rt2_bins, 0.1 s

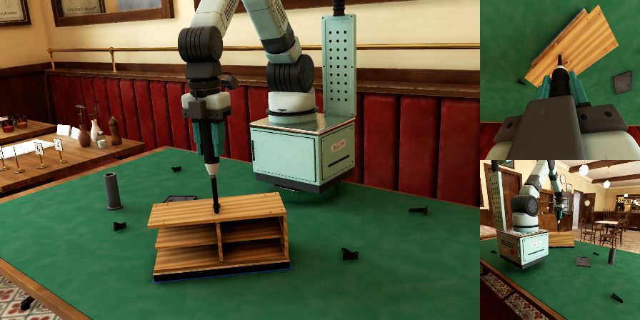R 489 109 290, 0 0 -100, 24 -97 0, 33. Camera 1178 846 573, -69 -66 -30, -67 74 -8

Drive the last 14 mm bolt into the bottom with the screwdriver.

0 128 128 128 128 128 128 254
